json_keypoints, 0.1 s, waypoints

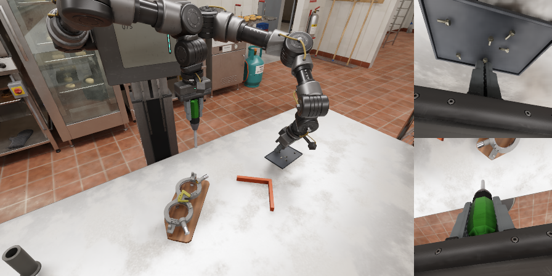R 393 80 263, 0 -1 -100, 17 -98 1, 33. L 434 448 21, -39 -12 -91, 29 -96 0, 2. Base. Camera 1018 -119 642, -75 29 -59, 38 93 -2
{"right": {"points": [393.6, 80.6, 383.2, 388.6, 105.8, 263.0, 397.7, 53.9, 263.3]}, "left": {"points": [481.4, 462.9, 130.6, 437.5, 437.8, 21.2, 431.2, 458.8, 21.1]}, "base": [0.0, 0.0, 0.000]}

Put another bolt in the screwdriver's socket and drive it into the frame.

{"right": {"points": [394.0, 80.3, 384.5, 391.7, 90.1, 264.4, 395.4, 69.2, 264.5]}, "left": {"points": [466.8, 434.4, 153.1, 430.0, 398.2, 44.3, 427.2, 417.7, 40.6]}, "base": [-0.1, 0.0, 0.000]}
